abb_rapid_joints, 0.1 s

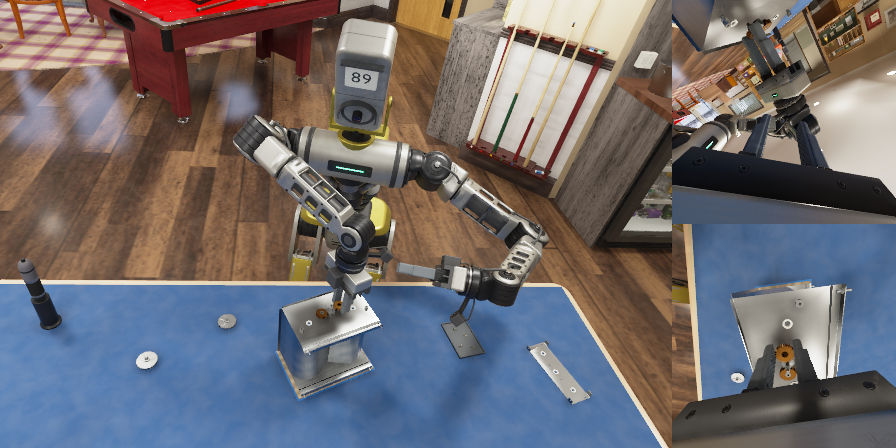R joints 123 -3 -122 81 -52 69 114, 438 45 960, 3 -3 -100, 74 68 0, 25. L joints 51 63 -43 100 -22 64 -120, 427 162 1091, -2 -100 -1, 71 -2 70, 37. Torso joints 358. Base. Camera 1137 60 1759, -77 -6 -63, -16 98 11
T_ROB_R: MoveAbsJ [122.8,-2.8,-122.0,80.7,-51.6,68.9,113.8], vmax, fine, tool0;
T_ROB_R: g_MoveTo 24.8;
T_ROB_L: MoveAbsJ [51.1,63.5,-43.2,99.6,-21.6,64.5,-119.5], vmax, fine, tool0;
T_ROB_L: g_MoveTo 36.7;
Set_torso [357.9];
Set_base [0.0,0.0,0.0];

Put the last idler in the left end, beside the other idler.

T_ROB_R: MoveAbsJ [122.0,-1.5,-121.4,80.6,-50.9,68.7,112.6], vmax, fine, tool0;
T_ROB_R: g_MoveTo 0.0;
